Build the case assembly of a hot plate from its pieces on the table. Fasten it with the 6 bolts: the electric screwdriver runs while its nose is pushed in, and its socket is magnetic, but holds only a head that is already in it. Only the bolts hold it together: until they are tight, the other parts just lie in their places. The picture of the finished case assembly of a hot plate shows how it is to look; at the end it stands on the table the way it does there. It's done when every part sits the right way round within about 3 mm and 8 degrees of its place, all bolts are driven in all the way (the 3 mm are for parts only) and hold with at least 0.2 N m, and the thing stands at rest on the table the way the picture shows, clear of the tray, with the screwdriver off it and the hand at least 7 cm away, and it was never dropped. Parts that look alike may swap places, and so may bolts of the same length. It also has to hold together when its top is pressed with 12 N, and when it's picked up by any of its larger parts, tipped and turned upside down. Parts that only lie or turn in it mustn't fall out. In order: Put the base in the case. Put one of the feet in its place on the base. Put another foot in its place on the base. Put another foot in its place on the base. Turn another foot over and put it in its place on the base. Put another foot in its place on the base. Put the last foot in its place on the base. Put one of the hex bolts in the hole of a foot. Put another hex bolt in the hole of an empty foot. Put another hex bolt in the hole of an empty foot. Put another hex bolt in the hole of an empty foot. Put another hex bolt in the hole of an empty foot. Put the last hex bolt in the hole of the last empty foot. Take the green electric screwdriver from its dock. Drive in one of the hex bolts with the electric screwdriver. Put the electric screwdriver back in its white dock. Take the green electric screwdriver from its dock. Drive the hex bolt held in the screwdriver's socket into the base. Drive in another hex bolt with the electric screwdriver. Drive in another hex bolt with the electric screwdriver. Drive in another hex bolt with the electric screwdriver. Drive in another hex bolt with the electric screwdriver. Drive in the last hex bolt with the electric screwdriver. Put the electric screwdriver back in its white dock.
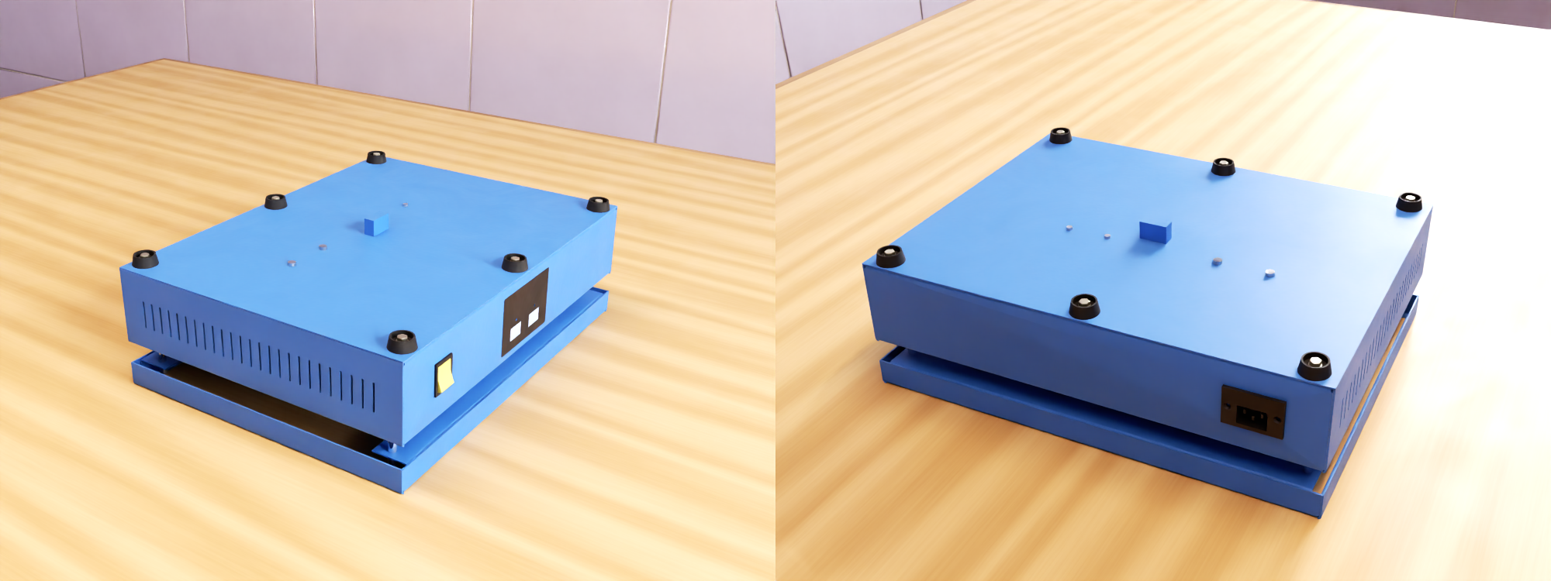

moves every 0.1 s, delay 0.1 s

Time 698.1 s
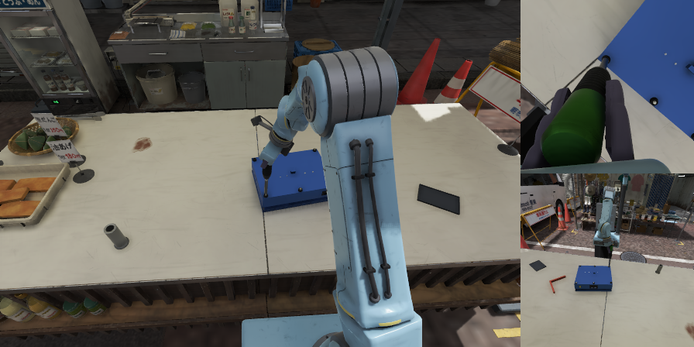C545 R511635397469594515544500590030e532539324

hold
hold
hold
hold
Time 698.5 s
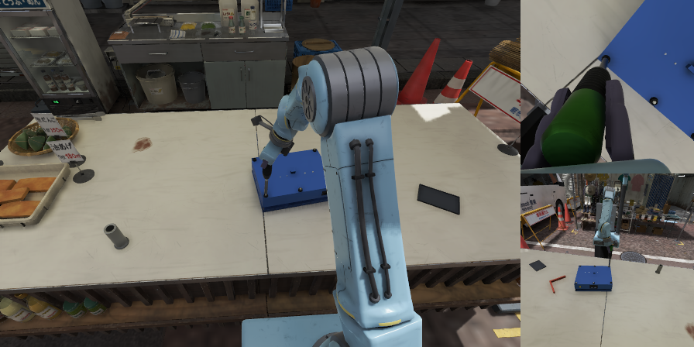C545 R511635397468594515544500590030e533539324

hold
hold
hold
hold
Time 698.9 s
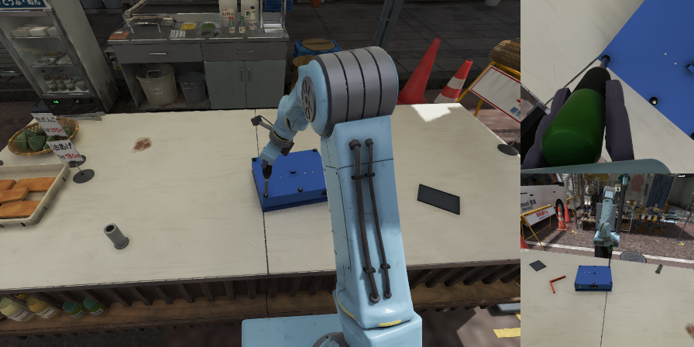C545 R511635397469594515544500590030e532539324

hold
hold
hold
R500505500
